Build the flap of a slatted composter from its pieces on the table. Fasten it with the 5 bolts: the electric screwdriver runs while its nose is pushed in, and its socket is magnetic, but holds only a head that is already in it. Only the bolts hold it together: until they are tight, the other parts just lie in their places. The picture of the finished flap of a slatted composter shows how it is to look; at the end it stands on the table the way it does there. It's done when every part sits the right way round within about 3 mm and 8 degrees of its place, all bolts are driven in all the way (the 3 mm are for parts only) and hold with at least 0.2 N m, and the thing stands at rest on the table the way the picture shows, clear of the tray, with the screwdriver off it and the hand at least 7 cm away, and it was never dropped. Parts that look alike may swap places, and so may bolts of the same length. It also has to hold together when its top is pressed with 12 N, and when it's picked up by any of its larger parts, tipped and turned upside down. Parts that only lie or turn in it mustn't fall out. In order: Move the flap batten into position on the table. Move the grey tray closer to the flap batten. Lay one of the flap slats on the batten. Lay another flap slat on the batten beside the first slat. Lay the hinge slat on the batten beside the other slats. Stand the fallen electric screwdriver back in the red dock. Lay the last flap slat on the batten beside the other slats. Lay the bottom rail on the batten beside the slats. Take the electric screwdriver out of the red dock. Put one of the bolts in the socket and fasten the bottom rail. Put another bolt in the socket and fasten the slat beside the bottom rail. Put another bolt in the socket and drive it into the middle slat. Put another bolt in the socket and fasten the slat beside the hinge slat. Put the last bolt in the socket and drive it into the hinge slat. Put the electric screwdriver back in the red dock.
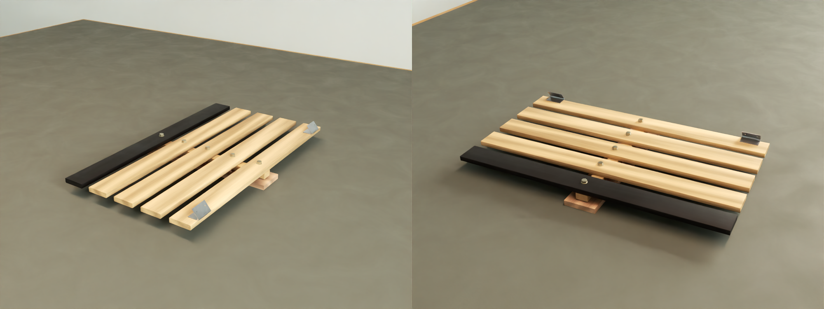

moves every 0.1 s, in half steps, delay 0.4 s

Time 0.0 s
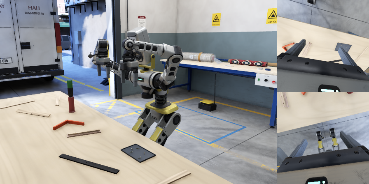C514 R440570639500600500439500580110e422547701 L486569569500600500561500420110e552530593

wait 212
R500502500 L500502500
Le503492497
hold
Re489486504 Le506480492
Re489484504 Le508476491
Re486480504 Le509472489
Re486484504 Le508474491
Re488482506 Le508472491
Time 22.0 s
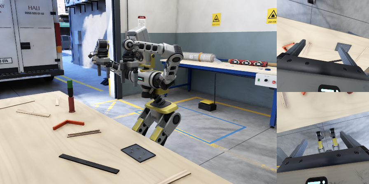C514 R440570639500600500440500580110e421546701 L486569569500600500561500420110e552528593

Re488480506 Le506470489
Re489478504 Le506470489
Re489478504 Le505468491
Re489478504 Le505468491
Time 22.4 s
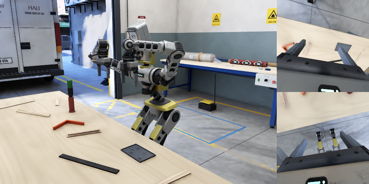C514 R440570639500600499439500580110e418542702 L486569569500600500561500420110e554523591

Re489478504 Le503470490
Re490480502 Le503472490
Re493482502 Le502474491
Le501476493
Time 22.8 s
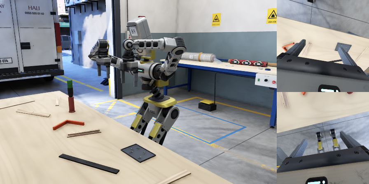C514 R440570639500600500439500580110e416538703 L486569569500600500561500420110e555517589

L500498500e499478494
R500498500
Re497490500 Le500486497
R500498500
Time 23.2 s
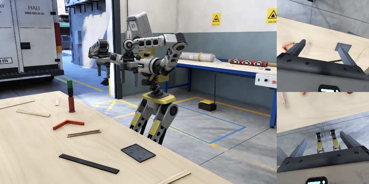C514 R440570639500600500439500580110e414534704 L486569569500600500561500420110e556510587

L500498500
hold
hold
hold
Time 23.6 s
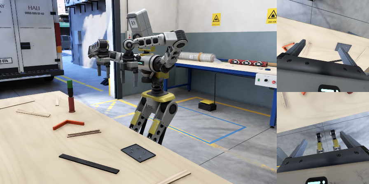C514 R440570639500600500439500580110e413531704 L486569569500600500561500420110e556507586

hold
hold
hold
hold
hold
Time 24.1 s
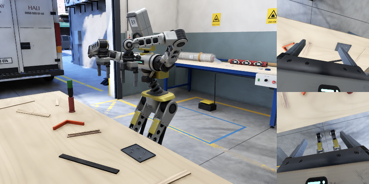C514 R440570639500600499439500580110e413531704 L486569569500600500561500420110e556506586

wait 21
L501500498
L505498497500498500500
L509494492499496502500
L516490487497494503500
L522488482497494503500e523496503
L528486479497492503500
L533486475497488503500
L540486473497486503500
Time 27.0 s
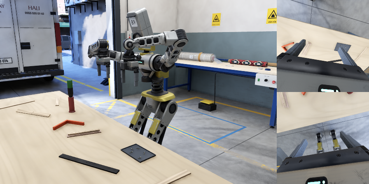C514 R440570639500600499439500580110e413531704 L487568569500600499562500421110e557506586

L544484471496486505500e545510508
L548486472498486506500
L551488475498484506500e551518510
L553492476499484507500
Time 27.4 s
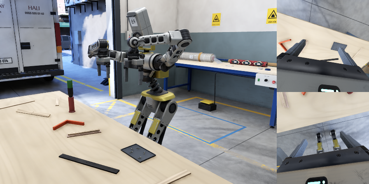C514 R440570639500600499439500580110e413530704 L492565564497600498567500425110e563507586

L552496478501484508500e552530509
L550502479502486510500
L547506484502486510500
L541512487504488508500e542546503
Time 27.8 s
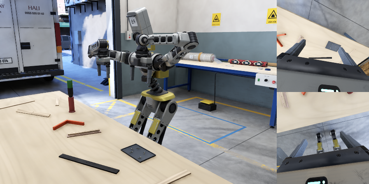C514 R440570639500600499439500580110e413530704 L502562558493600495574502433110e573510588

L533518491505490509500
L524522496507492511500
L513524500507494511500e521560494
L503524503506498508500e510560490
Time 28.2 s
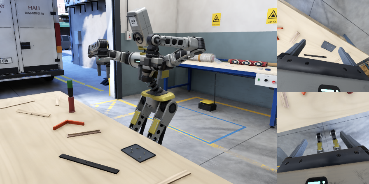C514 R440570639500600499439500580110e413530704 L513562554486599496581509442110e584519589

L492524506506502508500e500562487
L481524510506504508500e491564482
L469520513505508509500
L456518516505512509500e472554474
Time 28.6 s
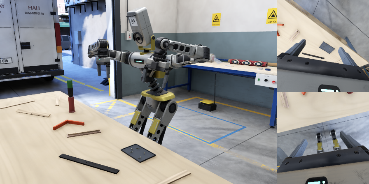C514 R440570639500600499439500580110e413530704 L518567553478598499583518447110e590531588

L445520520506516508500e459556472
Re500502500 L431520524508522506500e446548469
L422520532509528505500e434538467
L409510539511534506500e418532461
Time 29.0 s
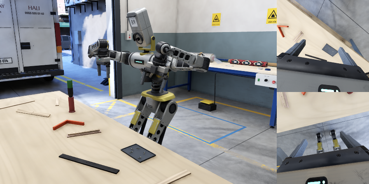C514 R440570639500600499439500580110e413530704 L514571555472596504580526446110e589544585

L403502543507538504500e414512466
L415502544504536501500e418504474
L418494547500536500500e418492477
L425490547495534496500e419482483
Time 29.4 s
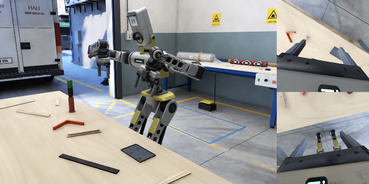C514 R440570639500600500439500580110e413531704 L502577560469594514570533437110e579555579

L432484545492532494500e420474487
L438480545489532494500e425462493
L447480540487530494500e430462497
Re502500501 L451476535485526493500e436456502
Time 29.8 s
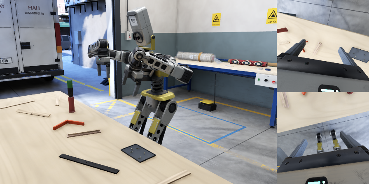C514 R440570639500600499439500580110e413530704 L483576569474593525550536421110e560556573

L460480530484522492500e444456506
L466478526484520492500e448456510
L471474523484518492500e456454510
L478478518484514492500e463458511
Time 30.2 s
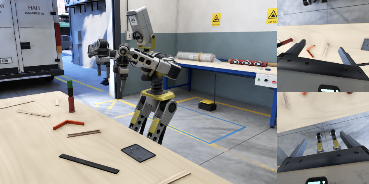C514 R440569638500600499439500580110e412529704 L469572579484596523531527409110e544549571

L481482513485512493500e470462512
L484486510487510494500
L488486508488508496500e480472512
L492488506491506498500
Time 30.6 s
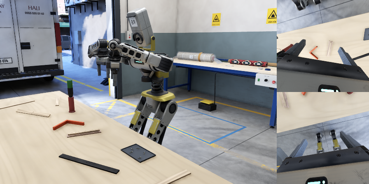C514 R440570639500600499439500580110e413530704 L462568585494599513518514403110e533539573

L495490503494504498500
L496494502
hold
hold
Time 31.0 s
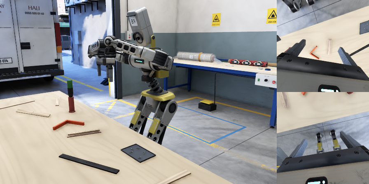C514 R440570639500600499439500580110e413530704 L458564587499600503511503401110e527532575

hold
hold
hold
hold
hold
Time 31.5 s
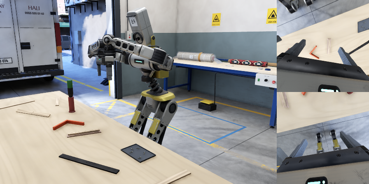C514 R440570639500600499439500580110e413530704 L458563587500600500509500400110e525531576

L496508505e500490503
L488522511e496486505
L476538517497500500492
L467558522
L459574528500500500488e467522506
L456578531
L455580533500500500494
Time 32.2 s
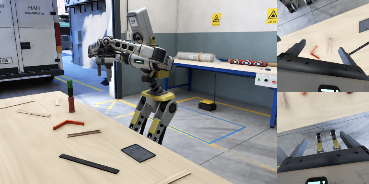C514 R440570639500600499439500580110e413530704 L456566589500600500510500400110e525529577

L457582534
L457584534500500500495
L455584533
L456586531500500503494e455536523
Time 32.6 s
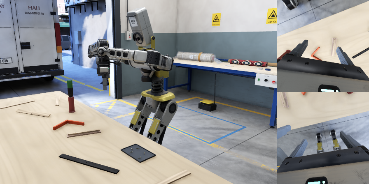C514 R440570639500600499439500580110e413530704 L447581595500600500509500400090e518533578

Re500498500 L456588531
L458582530499500502495e456538529
Re497494500 L460572530
L469564526e466540526
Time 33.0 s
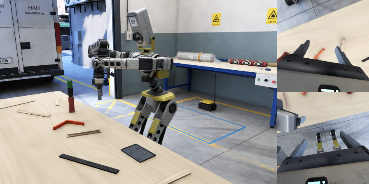C514 R440570639500600499439500580110e413530704 L438599602501600500509500400079e508542582

Re499492502 L475540518
L486528511e486522514
L492506504
L502506501500502500503
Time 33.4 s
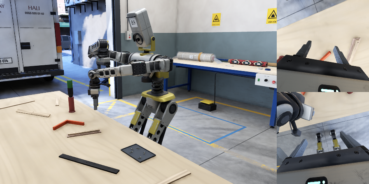C514 R440569638500600500439500580110e413531704 L429616609500600499509499400074e499549588

hold
L500498500500500500495
hold
hold
